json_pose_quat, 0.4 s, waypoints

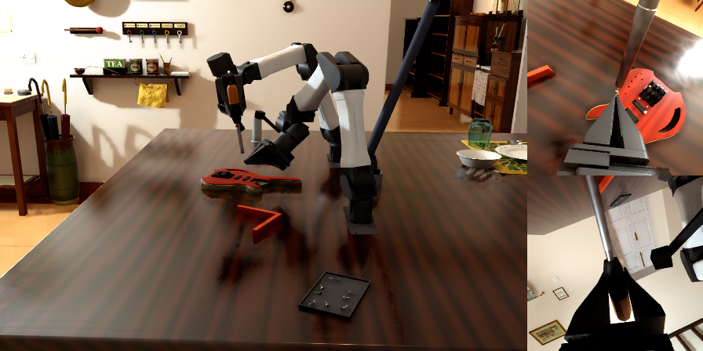R 399 93 1000, -23 96 -13, -96 -21 16, 29. L 367 77 857, 72 27 -64, 34 -94 -2, 2. Camera 263 1599 1262, 4 -96 -28, -100 -4 1
{"right": {"position": [0.399, 0.093, 1.000], "rotation": [0.365, -0.552, 0.512, 0.548], "gripper": 0.029}, "left": {"position": [0.367, 0.077, 0.857], "rotation": [0.083, -0.893, -0.153, -0.415], "gripper": 0.002}}

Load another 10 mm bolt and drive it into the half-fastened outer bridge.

{"right": {"position": [0.399, 0.092, 0.996], "rotation": [0.363, -0.552, 0.512, 0.549], "gripper": 0.019}, "left": {"position": [0.369, 0.076, 0.856], "rotation": [0.080, -0.893, -0.151, -0.416], "gripper": 0.000}}
